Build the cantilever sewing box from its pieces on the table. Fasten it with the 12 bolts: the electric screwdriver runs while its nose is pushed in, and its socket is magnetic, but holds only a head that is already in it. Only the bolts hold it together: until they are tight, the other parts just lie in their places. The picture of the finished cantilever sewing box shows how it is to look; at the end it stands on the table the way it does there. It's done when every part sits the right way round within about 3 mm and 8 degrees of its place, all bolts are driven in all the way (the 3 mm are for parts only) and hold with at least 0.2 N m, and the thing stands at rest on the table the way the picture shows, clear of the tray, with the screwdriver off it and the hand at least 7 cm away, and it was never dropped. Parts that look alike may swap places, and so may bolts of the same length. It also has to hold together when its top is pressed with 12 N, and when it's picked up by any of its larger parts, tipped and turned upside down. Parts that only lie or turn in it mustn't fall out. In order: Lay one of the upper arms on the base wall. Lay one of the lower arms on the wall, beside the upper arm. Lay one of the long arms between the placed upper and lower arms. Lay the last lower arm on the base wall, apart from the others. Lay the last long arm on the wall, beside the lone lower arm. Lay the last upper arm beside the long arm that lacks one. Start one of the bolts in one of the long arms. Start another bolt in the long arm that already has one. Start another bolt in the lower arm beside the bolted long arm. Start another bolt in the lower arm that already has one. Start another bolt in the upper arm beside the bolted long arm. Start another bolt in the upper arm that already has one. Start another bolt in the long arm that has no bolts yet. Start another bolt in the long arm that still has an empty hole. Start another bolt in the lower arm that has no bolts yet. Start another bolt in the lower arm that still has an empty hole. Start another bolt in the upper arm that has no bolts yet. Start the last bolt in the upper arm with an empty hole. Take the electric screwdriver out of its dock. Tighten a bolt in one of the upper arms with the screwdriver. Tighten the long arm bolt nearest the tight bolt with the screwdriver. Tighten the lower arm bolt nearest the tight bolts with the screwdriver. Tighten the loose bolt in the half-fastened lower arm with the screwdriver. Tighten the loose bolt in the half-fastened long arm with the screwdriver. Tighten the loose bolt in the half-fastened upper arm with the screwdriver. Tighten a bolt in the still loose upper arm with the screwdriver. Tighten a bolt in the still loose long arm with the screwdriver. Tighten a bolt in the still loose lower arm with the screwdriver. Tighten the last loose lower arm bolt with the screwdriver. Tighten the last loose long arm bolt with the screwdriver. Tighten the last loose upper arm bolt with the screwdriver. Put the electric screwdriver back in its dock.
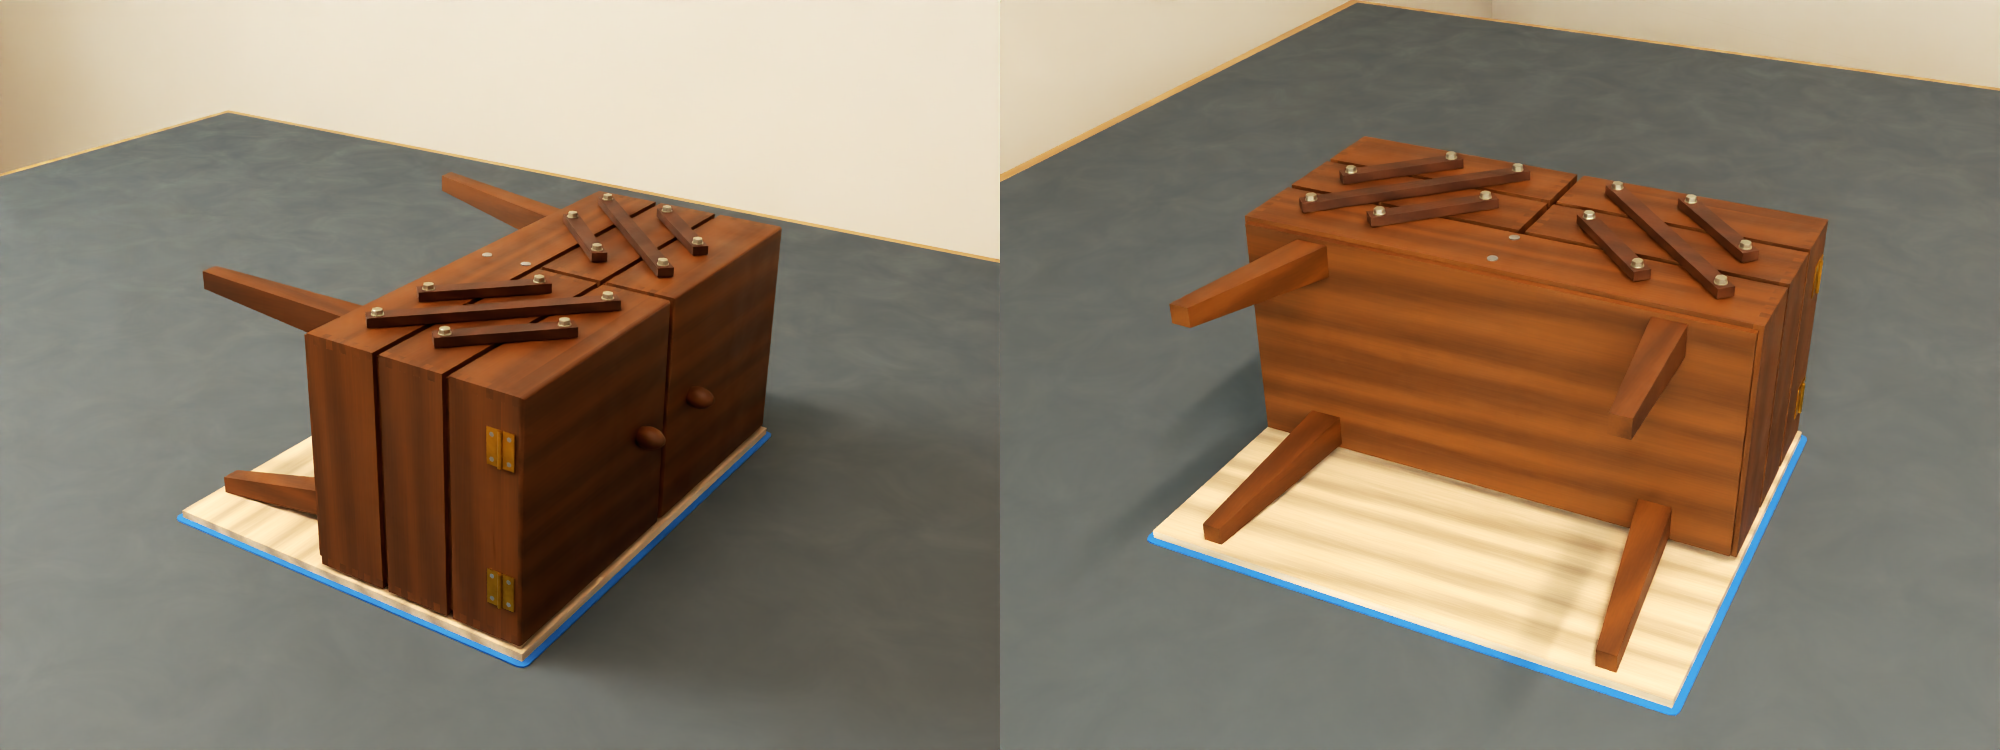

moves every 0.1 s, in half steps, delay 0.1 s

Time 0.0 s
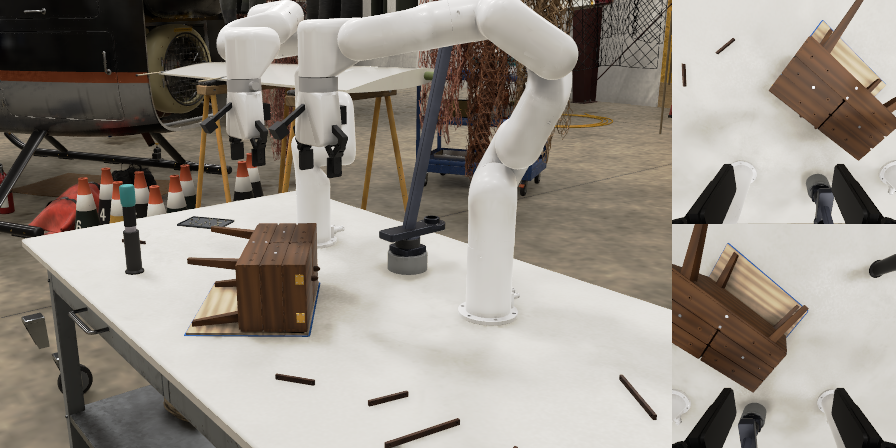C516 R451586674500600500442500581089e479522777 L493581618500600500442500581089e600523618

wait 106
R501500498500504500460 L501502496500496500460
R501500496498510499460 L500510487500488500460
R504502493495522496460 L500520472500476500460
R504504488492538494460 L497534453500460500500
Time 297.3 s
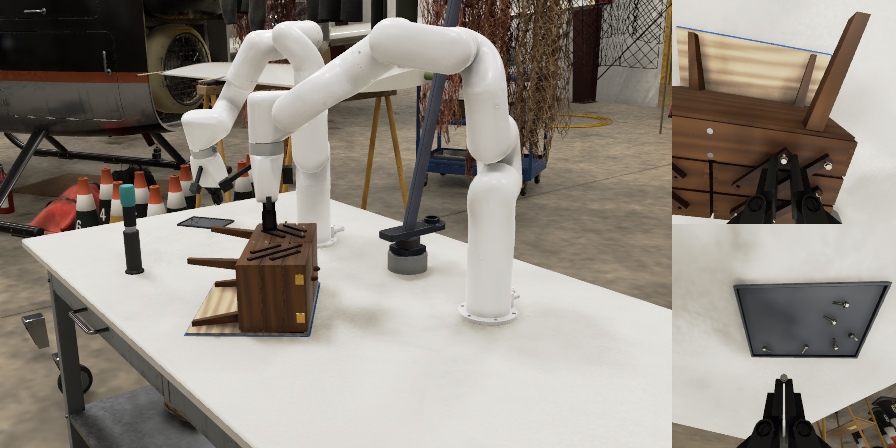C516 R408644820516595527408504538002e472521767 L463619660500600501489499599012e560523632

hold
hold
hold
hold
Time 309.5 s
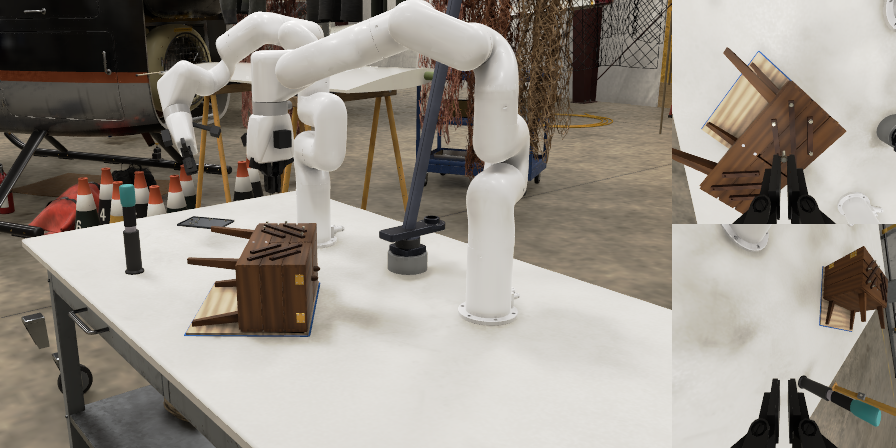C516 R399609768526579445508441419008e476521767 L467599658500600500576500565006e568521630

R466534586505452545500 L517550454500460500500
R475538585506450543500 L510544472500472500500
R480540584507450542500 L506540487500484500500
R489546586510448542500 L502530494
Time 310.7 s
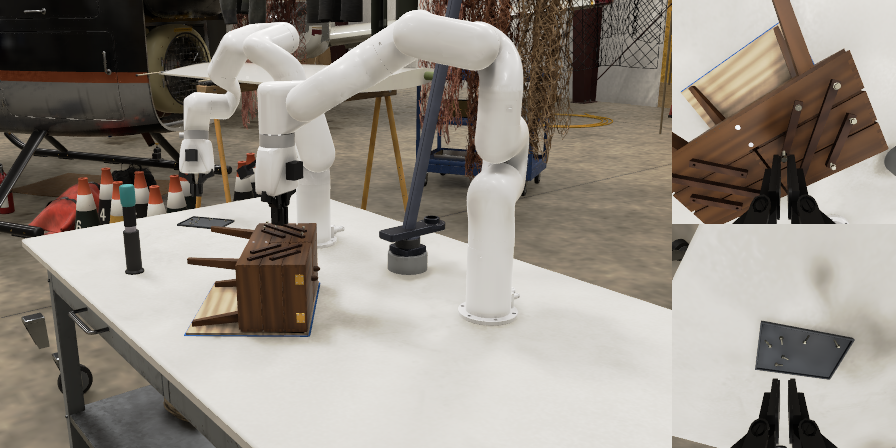C516 R392639821497597477599500489008e455526765 L470613648500600500555500583006e570521628

R501550514503490505500
R499536504
R499520502
hold
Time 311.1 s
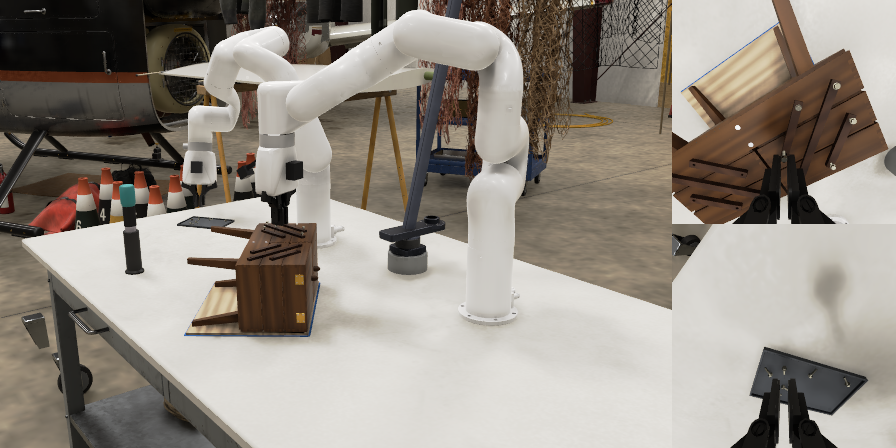C516 R393648825495598479600504496008e448530766 L470613649500600500555500583006e570521628

hold
hold
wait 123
R498502499
R499508492 L504504498500500503500
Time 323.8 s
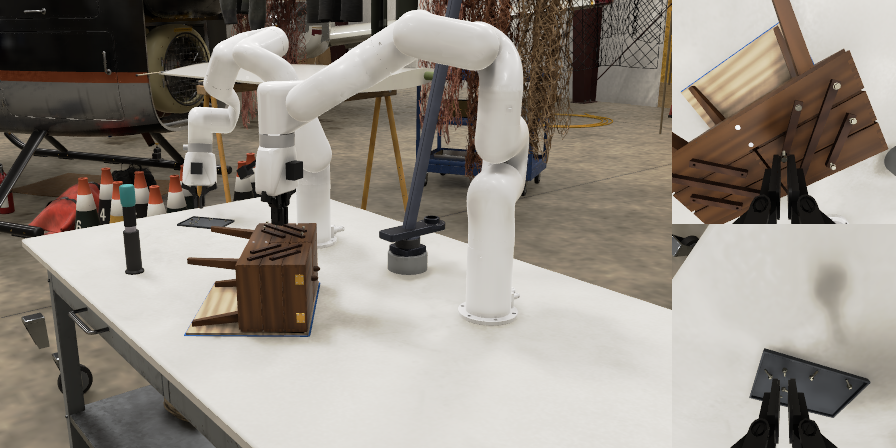C516 R392649824495598479600504496008e447530766 L470613648500600500555500583006e570521628

R500514484 L509506495502500504500
R501520477 L513508493503500505500
R501522477500498500500e493504489 L513508493505500507500
R502520481 L511510493503500505500
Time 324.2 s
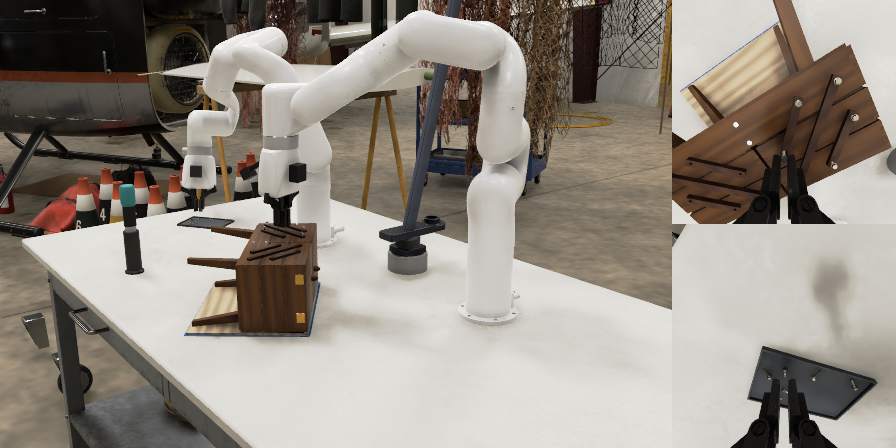C516 R392651821495598479600504496008e447530766 L472614648497600501555500583006e573520626

R501514486 L511510493503500505500
R501512493502500501500 L505510497
R499512494 L504510498
R498510499 L502508501
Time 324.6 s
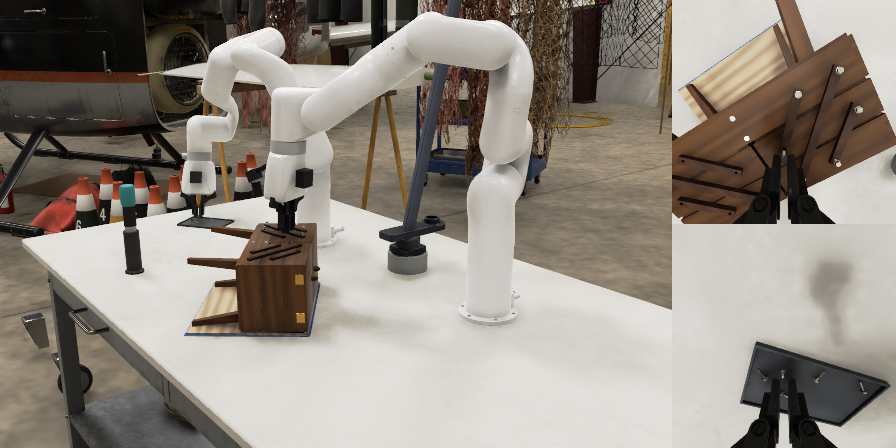C516 R392655818495598479600504497008e446531764 L473616646494600504555500583006e576520625

R498506499 L497504503
R500506500 L496504502
R502504501
hold
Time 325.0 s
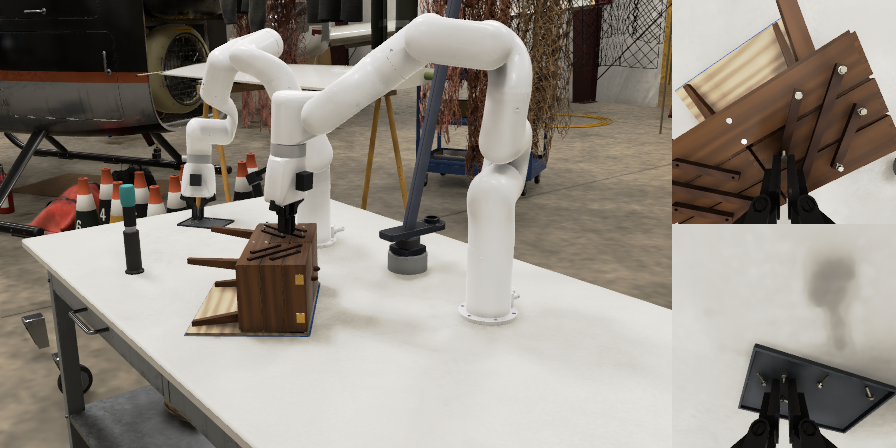C516 R392656818495598479600505497008e445532764 L473617647494600504555500583006e575520625

R500502500
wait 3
L502502501
hold
hold
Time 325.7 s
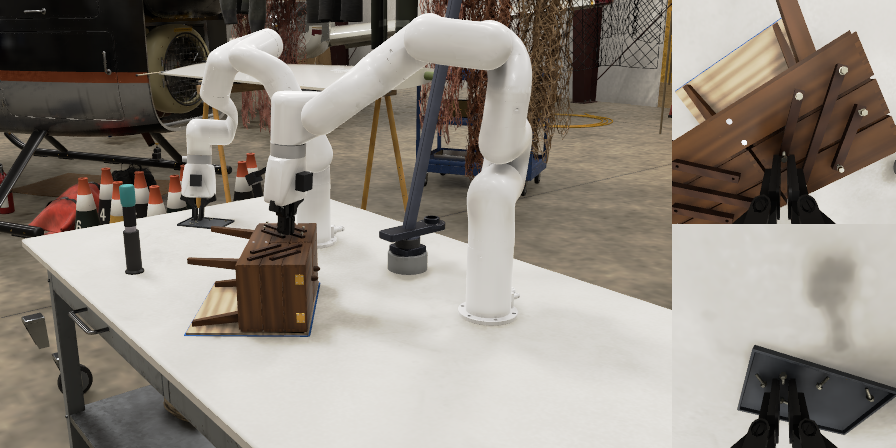C516 R392657818495598479600505497008e445532764 L473617647494600504555500583006e575520625

hold
L498502499
hold
L498504499
hold
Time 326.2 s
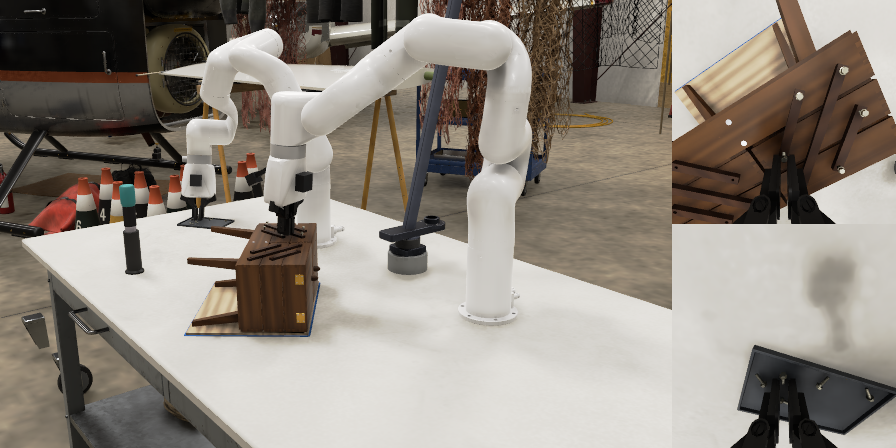C516 R392657818495598479600505497008e445532764 L473618647494600504555500583006e575520625

hold
hold
hold
hold
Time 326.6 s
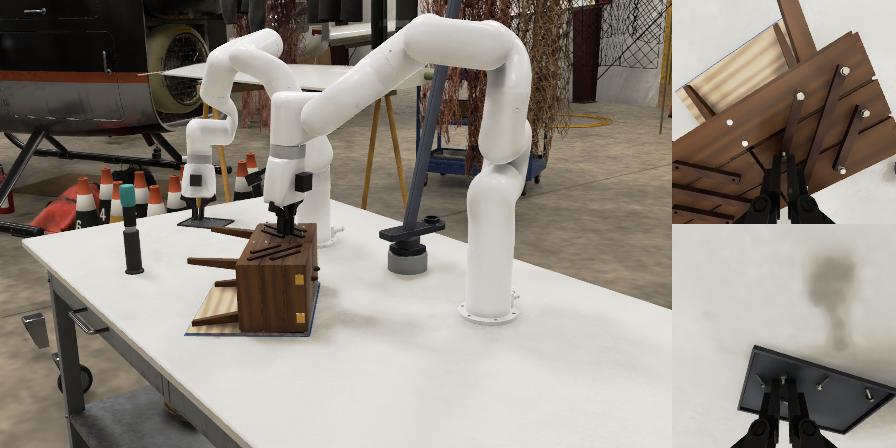C516 R392657818495598479600505497008e445532764 L473618647494600504555500583006e575520625

R500502500500500500492
hold
L501502498
hold
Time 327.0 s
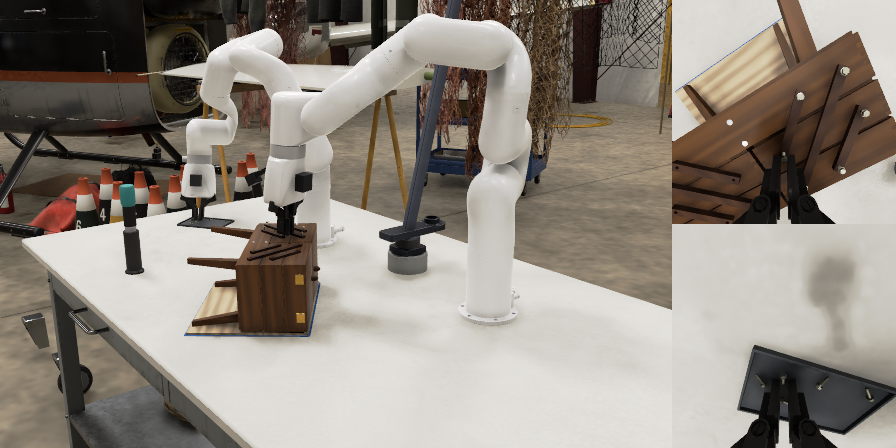C516 R392657818495598479600505497008e445532764 L473618647494600504555500583006e575520625

hold
hold
hold
hold
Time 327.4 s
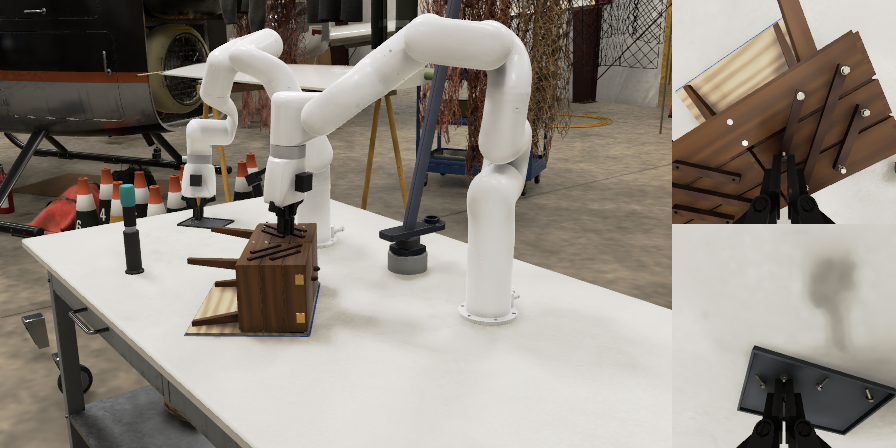C516 R392657818495598479600505497002e445532764 L473618646494600504555500583006e575520625

L502502501
hold
hold
L502500501
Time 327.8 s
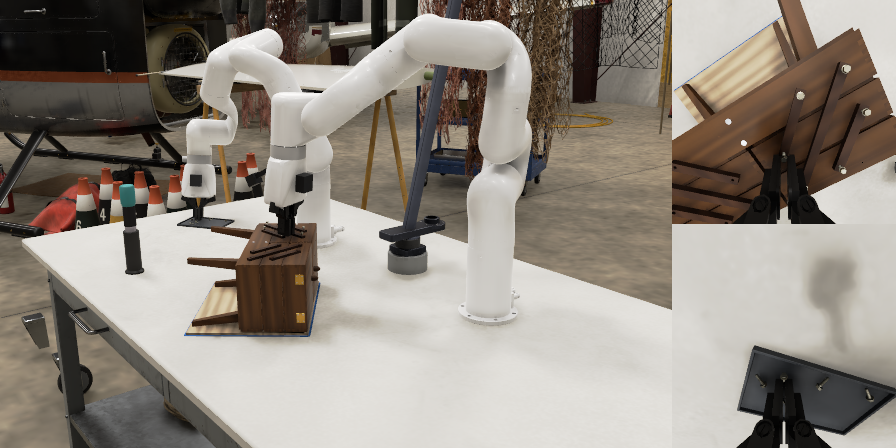C516 R392657818495598480600505497002e445532764 L473618647494600504555500583006e575520625

hold
L499500502
hold
hold
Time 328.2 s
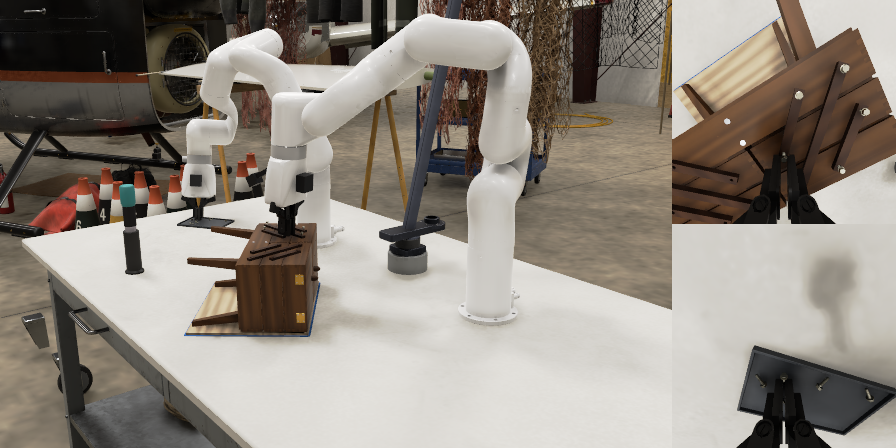C516 R392657818495598480600505497002e445532764 L473618647494600504555500583006e575520625

L498500499
L500500497
R500496500 L501500498
R500486500 L503500500
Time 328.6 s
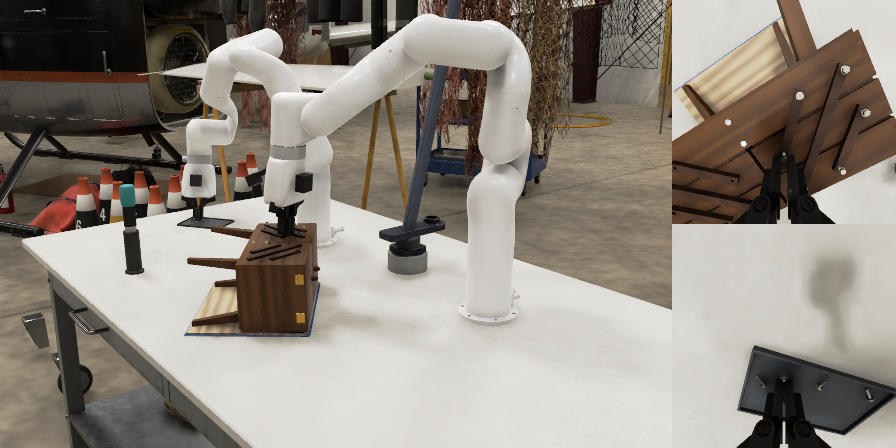C516 R392657818495598480600505497002e445532764 L473618647494600504555500583006e575520625

R500472503
R500458503 L499498502
R500452500
R500456500 L497500500
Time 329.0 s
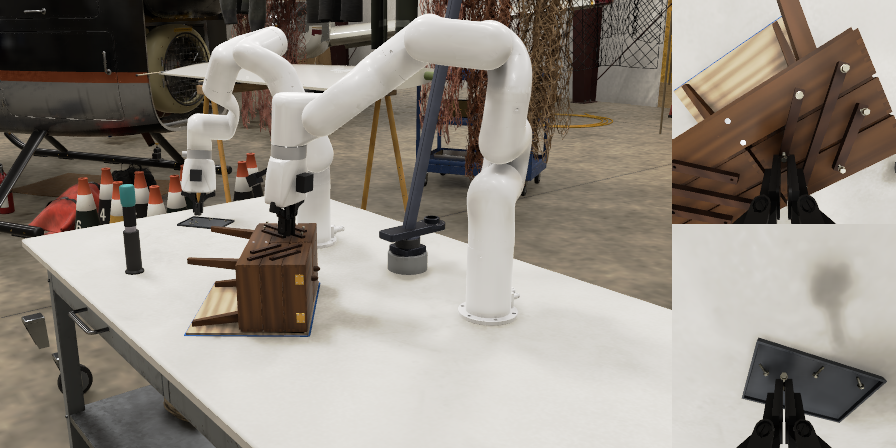C516 R393652818495598479600505497002e449529764 L473618647494600504555500583006e575520625

R501470498
R500482500 L498500499
R498490499
hold
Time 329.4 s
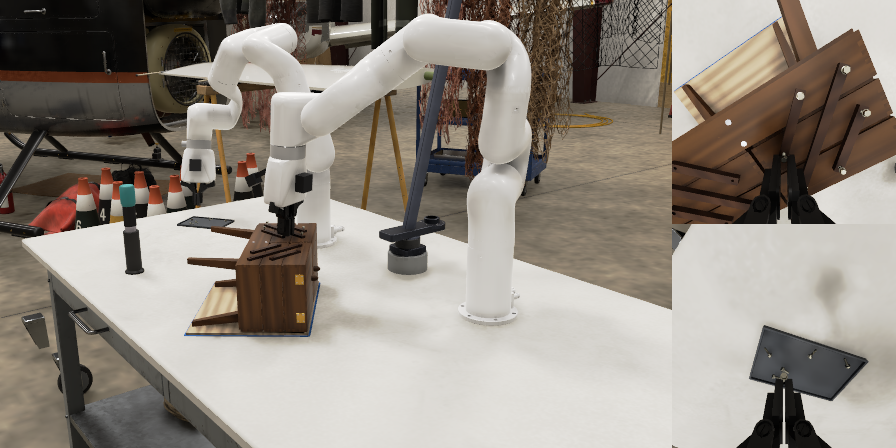C516 R393645818495598479600505497002e454527764 L473618647494600504555500583006e575520625

hold
hold
L502500501
hold
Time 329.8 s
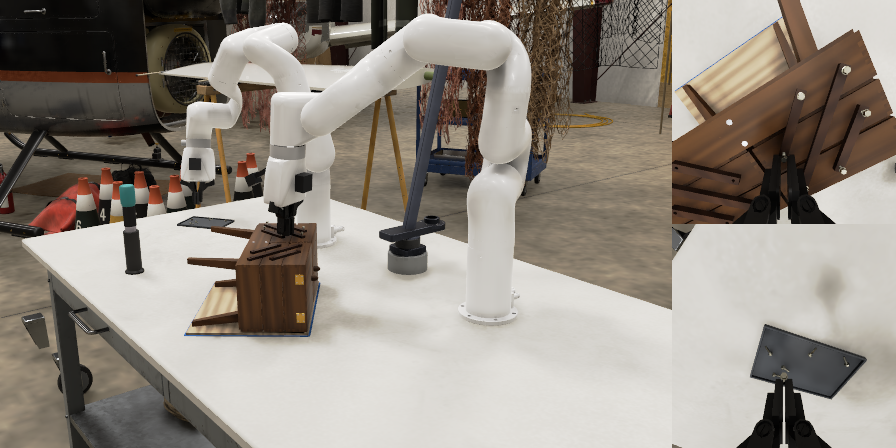C516 R393644818495598479600505497002e454527764 L473618647494600504555500583006e575520625

L502502501
hold
hold
hold
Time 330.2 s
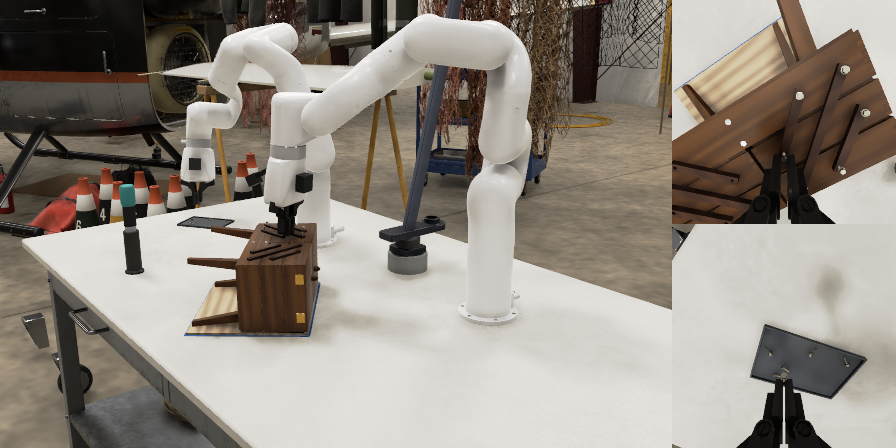C516 R393644818495598479600505497002e454527764 L473618647494600504555500583006e575520625

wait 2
L498500499
hold
L500502497
hold
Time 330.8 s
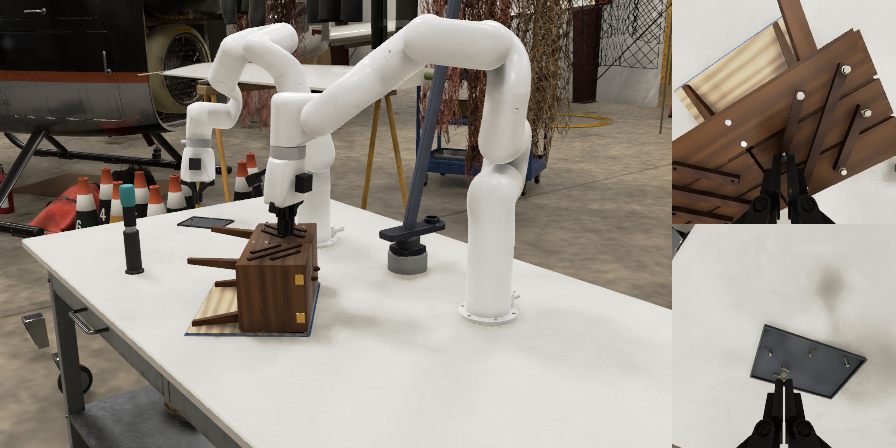C516 R393644818495598479600505497002e454527764 L473618647494600504555500583006e575520625

hold
L498502499
L500502500
hold
hold
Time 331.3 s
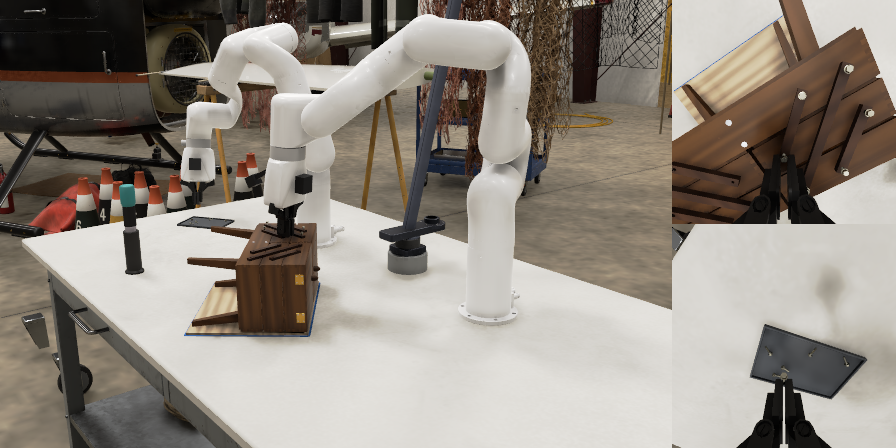C516 R393644818495598479600505497002e454527764 L473619646494600504555500583006e575520625

hold
L501502498
L503502500
L502502501
